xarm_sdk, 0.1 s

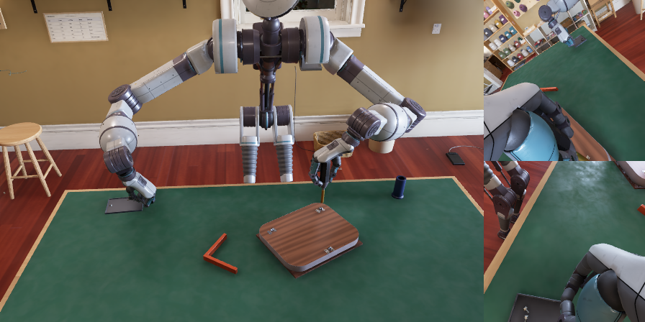R 499 -554 799, -25 -39 -88, 13 89 -43, 0, tips 24 50 133, 28 64 135, 9 55 83. L 577 164 937, 4 0 -100, -19 98 -1, 21, tips 25 -38 153, 34 -78 154, 8 -81 155. Base. Camera 1793 -144 1795, -85 0 -53, 2 100 -3
right.set_servo_cartesian([498.8, -554.1, 799.5, -154.1, -10.2, 166.9])
right.set_gripper_position(0)
right.move_thumb(24.0, 49.7, 132.9)
right.move_index(28.0, 63.9, 134.6)
right.move_middle(8.9, 54.5, 83.3)
left.set_servo_cartesian([576.9, 164.2, 936.8, -179.4, 2.2, -169.1])
left.set_gripper_position(148)
left.move_thumb(25.2, -38.3, 152.8)
left.move_index(34.2, -78.2, 154.2)
left.move_middle(8.3, -80.6, 154.7)
base.move(0.0, 0.0, 0.0)

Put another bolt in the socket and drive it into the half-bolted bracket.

right.set_servo_cartesian([503.6, -546.2, 801.1, -151.6, -6.7, 157.5])
right.move_thumb(24.2, 52.3, 131.5)
right.move_index(28.0, 62.4, 134.0)
right.move_middle(8.9, 54.6, 82.7)
left.set_servo_cartesian([576.7, 164.1, 938.0, -179.3, 2.3, -169.1])
left.set_gripper_position(41)
left.move_thumb(24.2, -63.5, 143.8)
left.move_index(31.6, -65.8, 150.3)
left.move_middle(8.3, -65.8, 148.5)
base.move(0.0, 0.1, 0.0)
